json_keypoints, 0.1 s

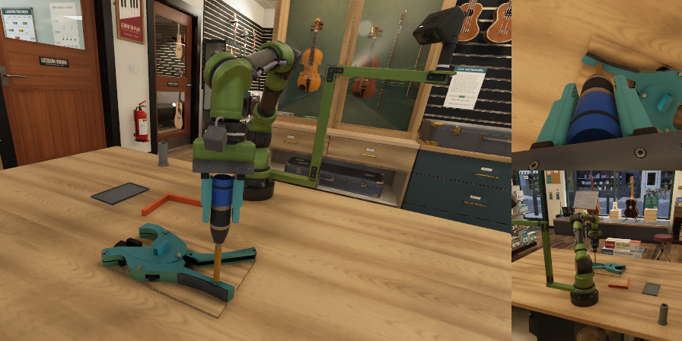R 502 136 176, 12 7 -99, 50 -86 0, 37. Camera 854 318 388, -89 -32 -31, -37 93 9
{"arm": {"points": [488.1, 128.5, 295.4, 487.6, 161.3, 176.4, 516.4, 111.6, 176.5]}}

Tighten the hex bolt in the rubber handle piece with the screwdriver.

{"arm": {"points": [487.6, 128.4, 292.4, 496.7, 145.5, 173.5, 507.2, 127.4, 173.5]}}
